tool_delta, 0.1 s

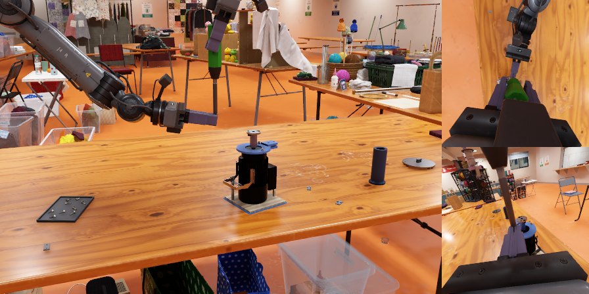R -23 251 1083, 99 16 5, 5 0 -100, 1. L -22 64 1083, -34 94 -3, -10 0 100, 37. Base. Camera 1236, 0 29 96, 100 1 0

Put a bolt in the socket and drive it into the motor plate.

R502500501500501500499 L500500497500500500490 B500500500
